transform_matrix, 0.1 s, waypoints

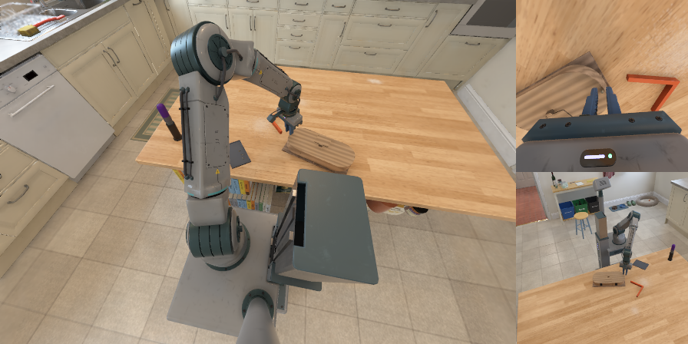R -108 -527 85, -15 -14 -98, 73 -69 -1, 15. Base. Head -80 58. Camera -65 82 667, 9 -52 -85, -99 -17 0
matrix: 0.671 0.726 -0.152 -0.108 0.711 -0.688 -0.142 -0.527 -0.208 -0.013 -0.978 0.085; gripper: 0.015
base: 0.000 0.000 0.000
head: -1.397 1.014

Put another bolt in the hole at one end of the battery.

matrix: 0.843 0.538 0.017 -0.076 0.538 -0.843 0.022 -0.505 0.026 -0.009 -1.000 0.097; gripper: 0.018
base: 0.000 0.000 -0.001
head: -1.395 1.014
